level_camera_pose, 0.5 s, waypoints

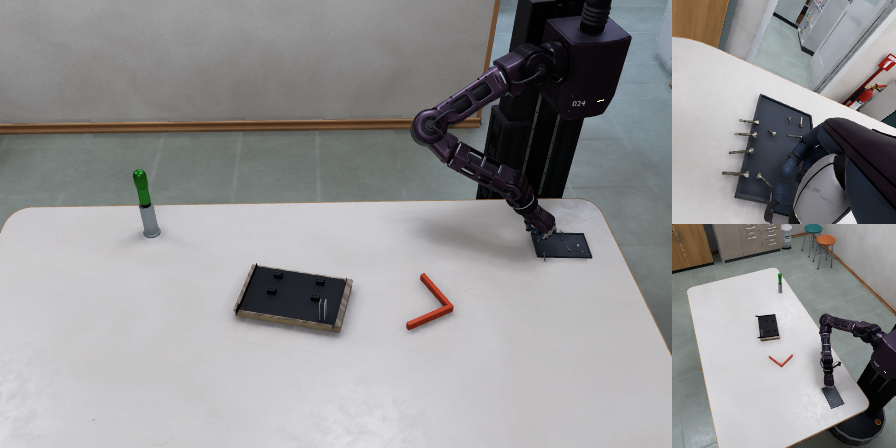R 564 1300 1436, 3 99 16, 93 3 -37, 2, tips 14 29 91, 15 50 91, 6 37 62, -9 34 55, -18 33 50. Base. Camera 1328, 0 66 75, 100 -1 0
R641825609503599516593503463002t500500500i500500500m500500500r500500500l500500500 B500500500

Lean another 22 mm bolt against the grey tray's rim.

R640827607506596528588509454002r500499500l501500499
